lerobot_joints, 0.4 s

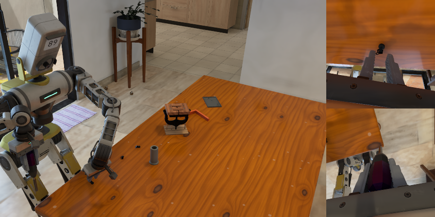R joints 102 78 -81 132 -75 103 58, 303 -291 224, 1 0 -100, -5 -100 0, 32. L joints 77 -10 -95 52 -78 99 48, 388 -67 40, -44 12 -89, -26 -97 0, 22. Torso joints 348. Base. Camera 1190 -887 993, -43 77 -47, 86 50 3
{"right_j1.pos": 101.9, "right_j2.pos": 78.5, "right_j3.pos": -81.4, "right_j4.pos": 131.8, "right_j5.pos": -74.8, "right_j6.pos": 103.2, "right_j7.pos": 58.1, "right_grip.pos": 29, "left_j1.pos": 77.5, "left_j2.pos": -9.8, "left_j3.pos": -94.9, "left_j4.pos": 51.7, "left_j5.pos": -78.0, "left_j6.pos": 98.6, "left_j7.pos": 47.6, "left_grip.pos": 20, "t1.pos": 348.4, "forward.pos": 0.0, "left.pos": 0.0, "turn_left.pos": 0.0}

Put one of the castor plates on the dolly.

{"right_j1.pos": 102.0, "right_j2.pos": 78.4, "right_j3.pos": -81.3, "right_j4.pos": 131.6, "right_j5.pos": -74.6, "right_j6.pos": 103.3, "right_j7.pos": 58.0, "right_grip.pos": 20, "left_j1.pos": 74.9, "left_j2.pos": -9.4, "left_j3.pos": -96.4, "left_j4.pos": 52.2, "left_j5.pos": -79.4, "left_j6.pos": 96.1, "left_j7.pos": 47.5, "left_grip.pos": 20, "t1.pos": 348.5, "forward.pos": 0.0, "left.pos": 0.0, "turn_left.pos": 0.0}
